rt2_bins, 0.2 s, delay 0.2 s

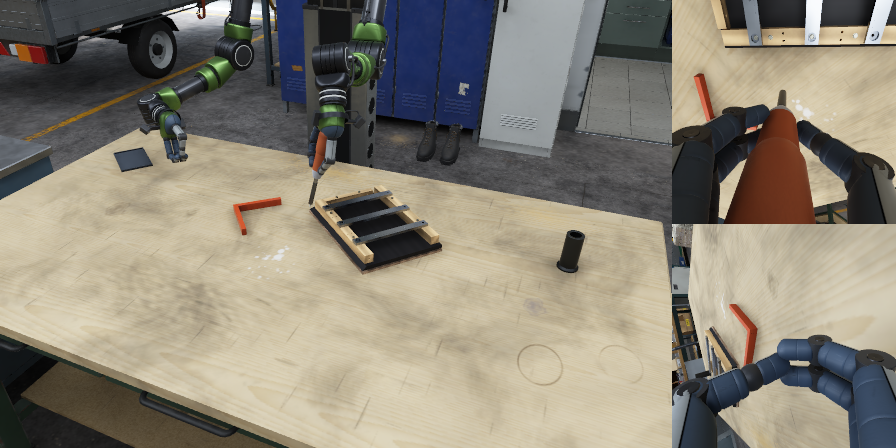R 611 -191 90, 46 64 -62, -20 -60 -77, 0, tips 0 -4 129, 12 4 130, -12 3 130. L 713 289 204, 7 -22 -97, 75 66 -9, 19, tips 0 17 144, 12 -20 146, -12 -19 146. Base. Camera 1759 776 764, -78 -33 -53, -39 92 0

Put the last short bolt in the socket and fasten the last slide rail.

0 128 128 128 128 128 128 255 128 128 128 128 128 128 128 128 128 139 153 127 140 132 123 246 128 128 128 128 128 128 128 128 128 128 128 128
